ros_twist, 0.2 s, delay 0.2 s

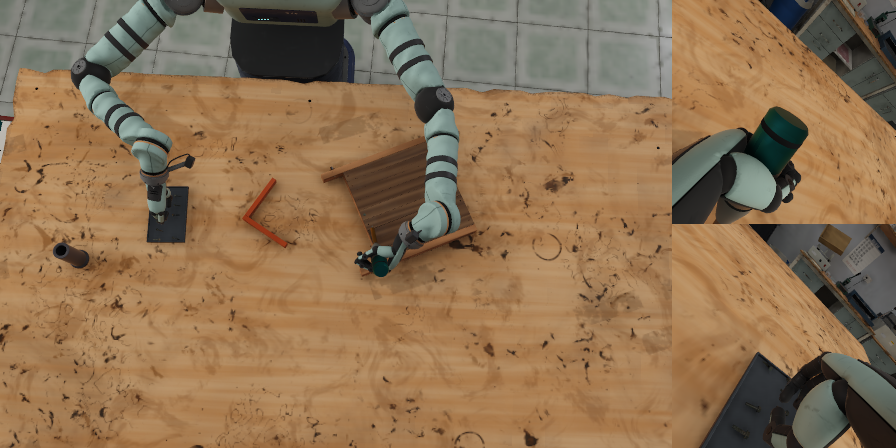R 652 -257 36, 0 1 -100, 99 -15 0, 2, tips 15 29 91, 15 50 92, 6 37 62. L 774 223 158, -1 -98 -19, -71 -13 70, 0, tips 15 -43 99, 20 -44 104, 5 -34 99. Base. Camera 1035 175 1466, -25 -1 -97, -5 100 1

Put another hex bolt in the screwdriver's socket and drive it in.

right_twist: {linear: {x: 0.011, y: 0.029, z: -0.067}, angular: {x: 0.00, y: 0.01, z: 0.12}}
right_gripper: {position: 0.002}
right_thumb: {thumb_x: 0.000, thumb_y: 0.000, thumb_z: 0.000}
right_index: {index_x: 0.000, index_y: 0.000, index_z: 0.000}
right_middle: {middle_x: 0.000, middle_y: 0.000, middle_z: 0.000}
left_twist: {linear: {x: -0.006, y: -0.017, z: -0.022}, angular: {x: 0.00, y: 0.00, z: 0.00}}
left_gripper: {position: 0.000}
left_thumb: {thumb_x: 0.000, thumb_y: 0.000, thumb_z: 0.000}
left_index: {index_x: 0.000, index_y: 0.000, index_z: 0.000}
left_middle: {middle_x: 0.000, middle_y: 0.010, middle_z: -0.010}
cmd_vel: {linear: {x: 0.000, y: 0.000}, angular: {z: 0.00}}
